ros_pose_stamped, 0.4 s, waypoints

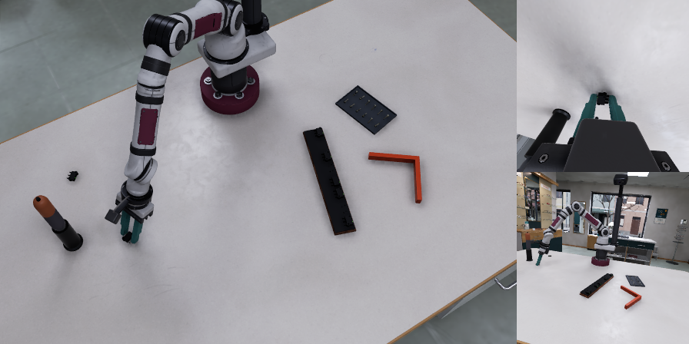R 279 -433 18, 5 -35 -93, 91 39 -10, 23. Camera 888 -409 1184, -44 25 -86, 50 86 -1
pose: {position: {x: 0.2789, y: -0.4333, z: 0.0175}, orientation: {x: 0.534, y: 0.826, z: -0.138, w: 0.117}}
gripper: {position: 0.0230}

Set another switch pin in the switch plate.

pose: {position: {x: 0.2927, y: -0.4057, z: 0.0446}, orientation: {x: 0.588, y: 0.788, z: -0.145, w: 0.108}}
gripper: {position: 0.0218}
